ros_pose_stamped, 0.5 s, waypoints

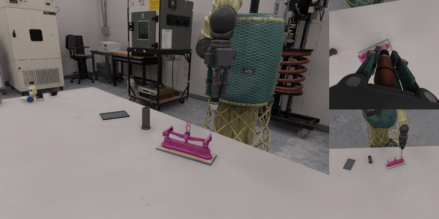R 613 -155 254, 1 0 -100, 83 56 1, 28. Camera 1378 -160 429, -92 -22 -32, -24 97 3
pose: {position: {x: 0.6130, y: -0.1549, z: 0.2545}, orientation: {x: 0.469, y: 0.883, z: 0.004, w: 0.004}}
gripper: {position: 0.0278}

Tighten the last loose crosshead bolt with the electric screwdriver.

pose: {position: {x: 0.6167, y: -0.1561, z: 0.2476}, orientation: {x: 0.469, y: 0.883, z: 0.004, w: 0.004}}
gripper: {position: 0.0000}
